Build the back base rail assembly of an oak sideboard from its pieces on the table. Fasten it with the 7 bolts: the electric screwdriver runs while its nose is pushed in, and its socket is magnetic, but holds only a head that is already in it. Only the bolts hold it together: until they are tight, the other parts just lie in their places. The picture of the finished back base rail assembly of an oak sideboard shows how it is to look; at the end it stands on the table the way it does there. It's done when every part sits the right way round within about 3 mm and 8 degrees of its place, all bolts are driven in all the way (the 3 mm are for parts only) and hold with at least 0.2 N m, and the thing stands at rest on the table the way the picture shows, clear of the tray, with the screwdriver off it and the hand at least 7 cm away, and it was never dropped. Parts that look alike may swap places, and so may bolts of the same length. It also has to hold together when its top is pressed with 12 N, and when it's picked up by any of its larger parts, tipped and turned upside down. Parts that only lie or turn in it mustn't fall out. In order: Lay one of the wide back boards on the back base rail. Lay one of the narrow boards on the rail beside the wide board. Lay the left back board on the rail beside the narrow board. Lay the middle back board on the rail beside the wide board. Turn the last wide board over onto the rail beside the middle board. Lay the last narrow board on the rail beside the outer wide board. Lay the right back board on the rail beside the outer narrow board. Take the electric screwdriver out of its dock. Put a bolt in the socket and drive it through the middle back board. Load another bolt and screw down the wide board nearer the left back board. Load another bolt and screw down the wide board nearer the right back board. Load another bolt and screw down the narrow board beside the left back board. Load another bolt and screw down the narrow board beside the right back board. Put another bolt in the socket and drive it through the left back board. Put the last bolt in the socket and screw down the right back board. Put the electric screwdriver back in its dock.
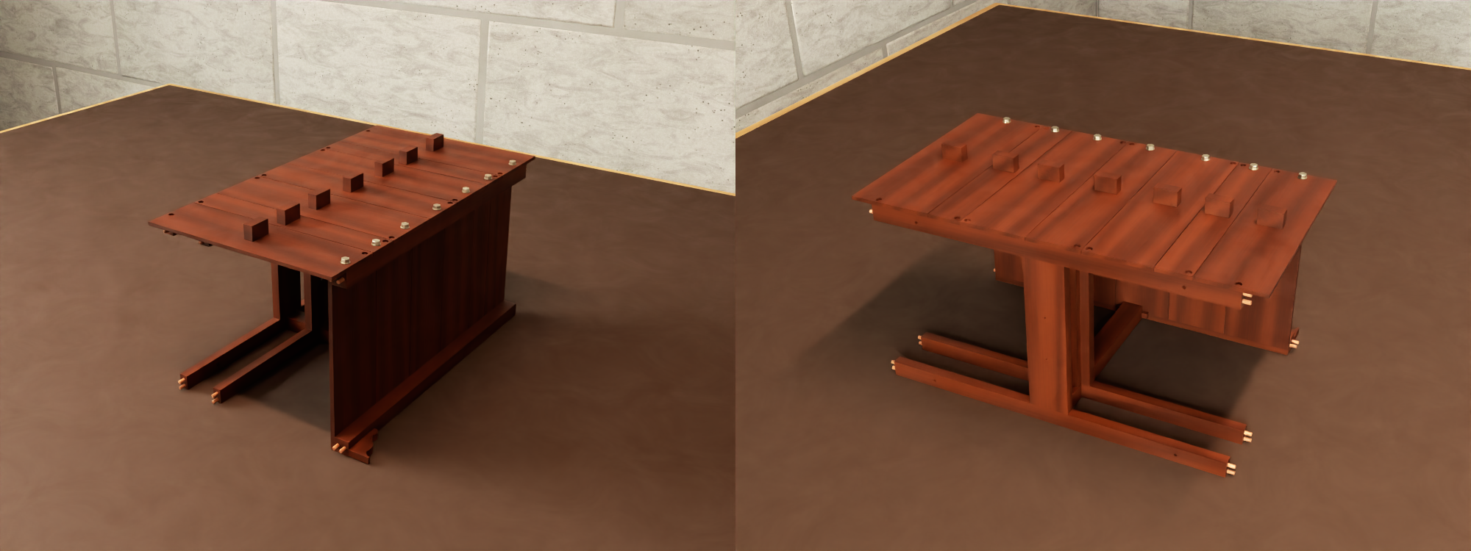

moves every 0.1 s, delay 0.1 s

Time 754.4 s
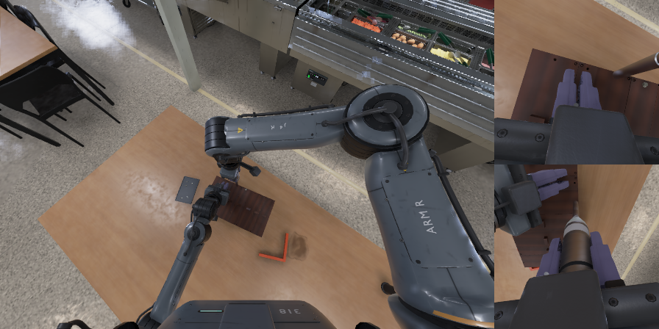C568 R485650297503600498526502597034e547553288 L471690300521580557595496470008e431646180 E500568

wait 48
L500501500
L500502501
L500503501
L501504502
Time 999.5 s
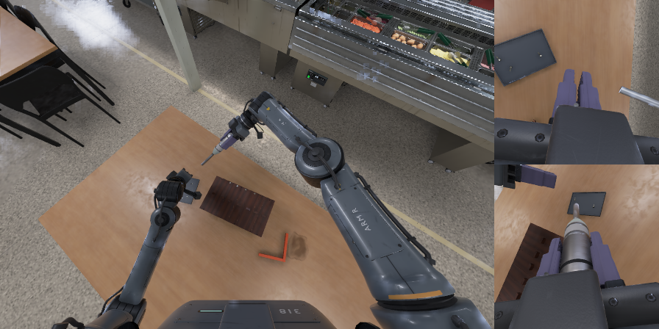C568 R472656335428557462479534591034e538586284 L426678310491584553566465567008e410645193 E500568

R499510501496509514500e515522496 L485521501491485497500
R501512499497511513500 L483523501491485497500
R504514497498512511500 L484526501491485496500
R509517495500512510500 L484529500491485496500
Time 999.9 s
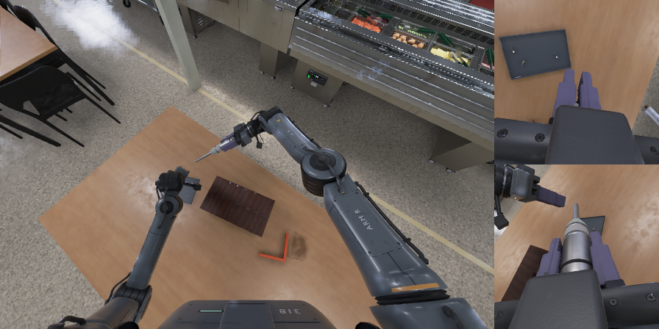C568 R471662335411537472486536592034e548598282 L418689310485591537545473585008e414646202 E500568

R513521493504512508500 L484532499491485496500
R518526492506513505500 L485534500492485495500
R523530492509513502500 L488536502492486494500
R526533491511513500500 L492538504492487493500
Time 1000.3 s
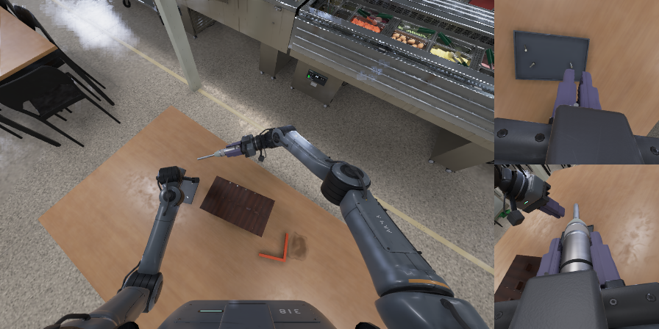C568 R476672332405529489499531595034e564608277 L411701310484596523525481595008e419648208 E500568

R527533488512512498500 L496538506493488491500
R527533486513510497500 L500536506493490490500
R526530488512509497500 L505531505494492491500
R522525492510507497500 L506524504495493492500
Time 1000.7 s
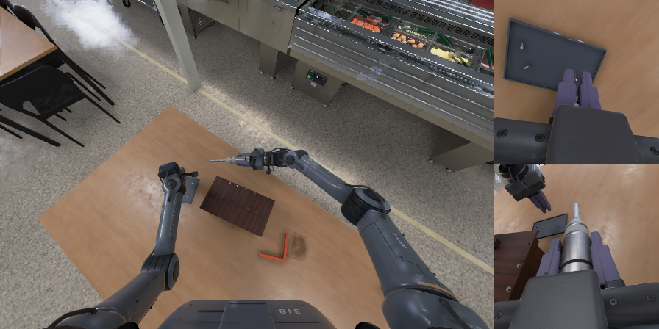C568 R489689326406532514519510598034e585623260 L410720312496600508503492600008e432647224 E500568

R516516495507504497500 L505516503496496494500
R509509498505502498500 L503509503498498496500
R503503499502501500500
L500501500
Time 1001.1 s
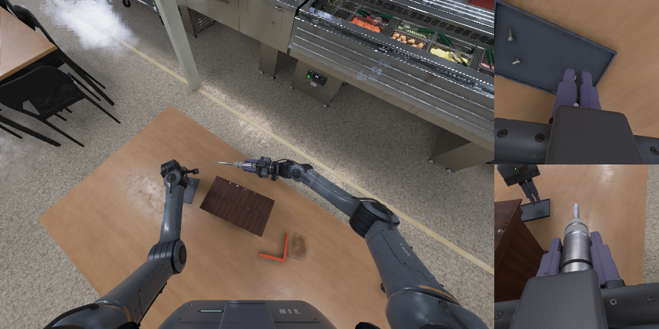C569 R495695324409534523525500597034e588625256 L412727313505600503497497600008e434645229 E500568

hold
hold
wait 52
L500501500
L500503500
